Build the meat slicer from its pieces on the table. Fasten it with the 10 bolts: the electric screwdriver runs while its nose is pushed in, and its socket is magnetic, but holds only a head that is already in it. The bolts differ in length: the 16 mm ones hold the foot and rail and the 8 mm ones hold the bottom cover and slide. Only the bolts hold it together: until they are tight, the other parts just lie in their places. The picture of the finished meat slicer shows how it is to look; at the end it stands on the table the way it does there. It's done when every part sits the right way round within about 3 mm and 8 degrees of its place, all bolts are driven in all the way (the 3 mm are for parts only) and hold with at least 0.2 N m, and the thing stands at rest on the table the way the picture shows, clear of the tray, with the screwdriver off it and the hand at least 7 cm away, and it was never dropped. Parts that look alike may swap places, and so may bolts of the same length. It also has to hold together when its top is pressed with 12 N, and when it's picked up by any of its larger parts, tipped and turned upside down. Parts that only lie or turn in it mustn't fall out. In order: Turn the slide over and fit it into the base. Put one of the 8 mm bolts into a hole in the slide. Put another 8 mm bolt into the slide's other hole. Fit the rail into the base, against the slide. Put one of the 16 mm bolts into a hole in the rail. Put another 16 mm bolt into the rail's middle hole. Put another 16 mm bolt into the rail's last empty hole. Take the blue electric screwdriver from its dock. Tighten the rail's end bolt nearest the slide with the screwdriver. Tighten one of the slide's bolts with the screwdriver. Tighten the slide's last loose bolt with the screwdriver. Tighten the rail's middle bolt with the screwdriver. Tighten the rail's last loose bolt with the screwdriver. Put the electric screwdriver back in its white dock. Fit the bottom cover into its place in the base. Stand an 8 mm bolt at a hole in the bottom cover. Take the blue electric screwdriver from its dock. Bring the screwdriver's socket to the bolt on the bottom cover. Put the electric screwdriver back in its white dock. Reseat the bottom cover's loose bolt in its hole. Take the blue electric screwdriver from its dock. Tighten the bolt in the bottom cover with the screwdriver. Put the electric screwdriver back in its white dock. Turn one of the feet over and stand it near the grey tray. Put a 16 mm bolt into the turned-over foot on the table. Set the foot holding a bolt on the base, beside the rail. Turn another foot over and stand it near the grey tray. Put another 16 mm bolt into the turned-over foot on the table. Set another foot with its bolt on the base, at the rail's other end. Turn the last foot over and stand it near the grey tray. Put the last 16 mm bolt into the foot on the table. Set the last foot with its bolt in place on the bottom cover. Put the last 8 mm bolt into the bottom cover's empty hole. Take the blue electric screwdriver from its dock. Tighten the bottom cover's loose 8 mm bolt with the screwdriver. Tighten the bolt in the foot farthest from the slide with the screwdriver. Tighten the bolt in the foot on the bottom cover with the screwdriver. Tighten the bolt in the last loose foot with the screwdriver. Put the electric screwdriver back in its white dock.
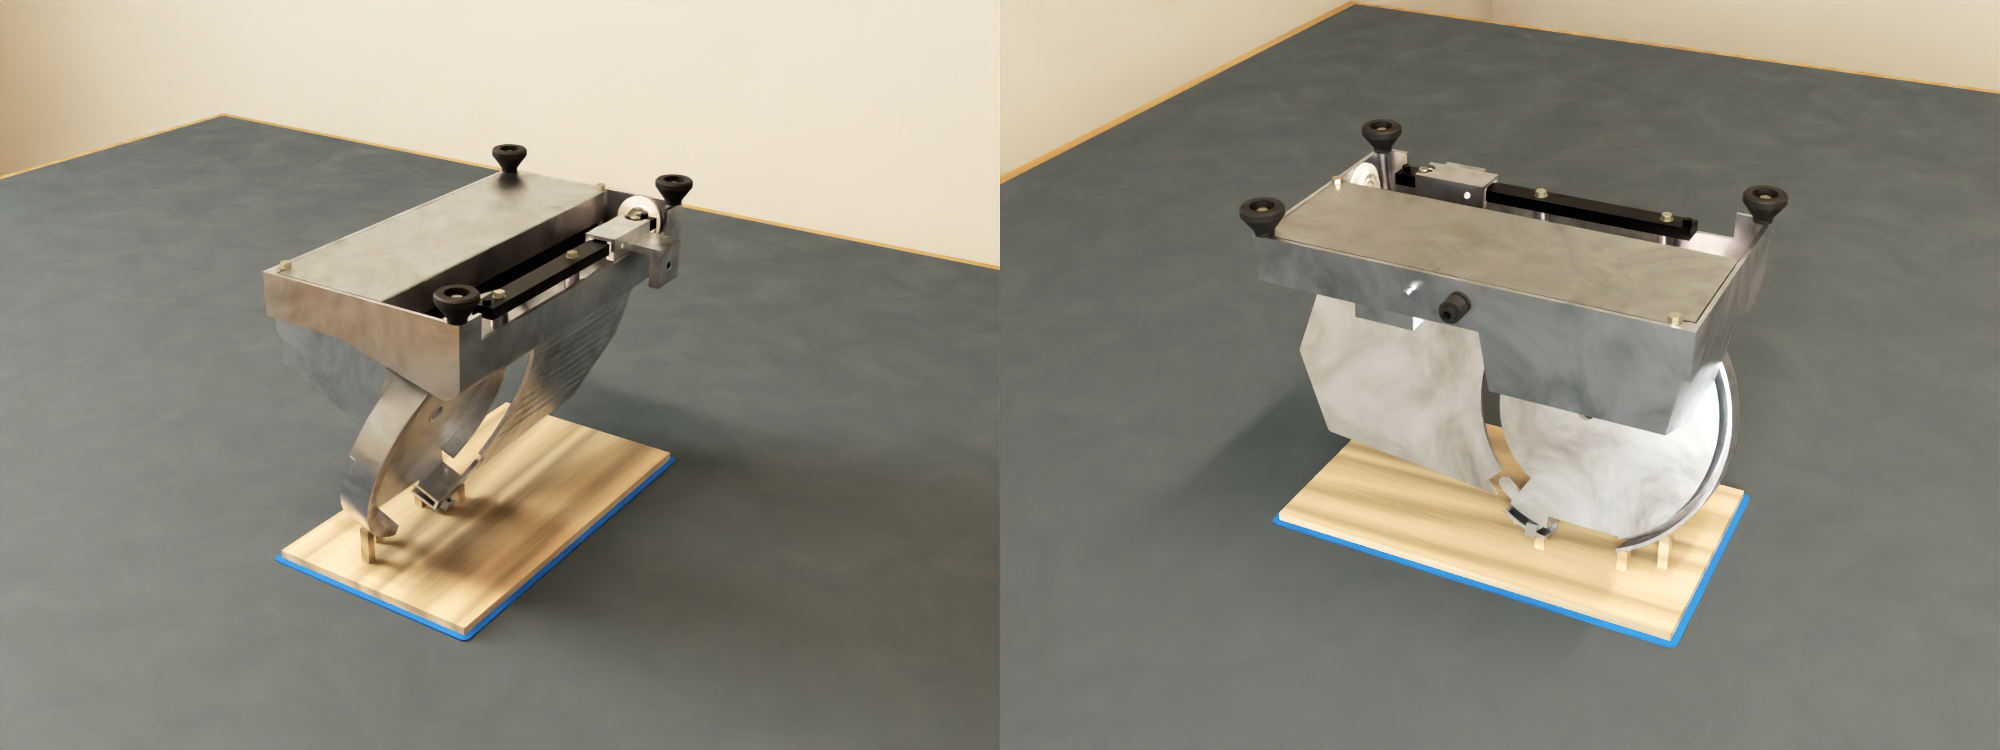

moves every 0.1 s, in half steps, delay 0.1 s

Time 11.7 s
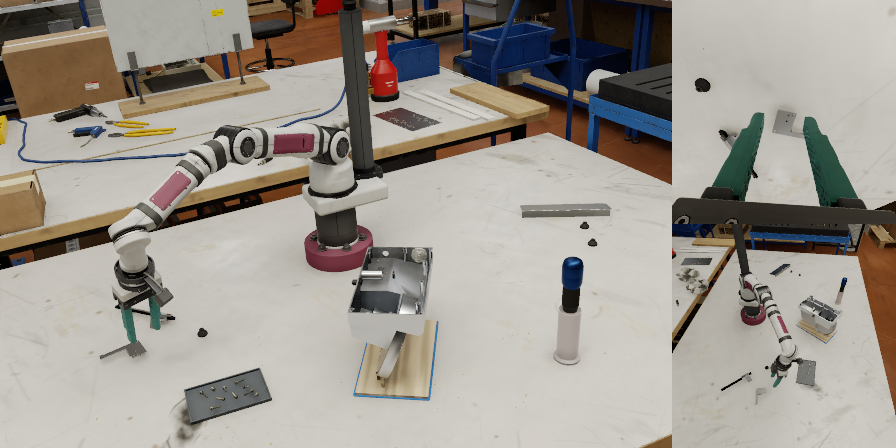C526 R386684521482595526423503436041

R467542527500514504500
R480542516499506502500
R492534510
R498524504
